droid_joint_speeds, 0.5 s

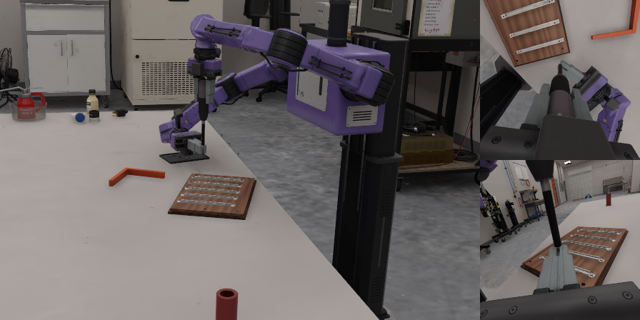R joints 45 52 110 88 3 -77 93, 456 -95 92, -17 99 -2, 99 17 0, 3. L joints 112 3 85 79 76 111 -105, 454 -85 254, 0 0 -100, 58 -82 0, 32. Torso joints 687. Base. Camera 1130 1771 667, -38 -88 -29, -92 39 4

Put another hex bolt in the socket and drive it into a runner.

[0.00, 0.00, 0.00, 0.00, -0.01, 0.02, -0.01, 0.94, 0.01, -0.02, 0.00, -0.03, 0.01, 0.02, -0.01, 0.77, 0.000, 0.000, 0.000, 0.000]
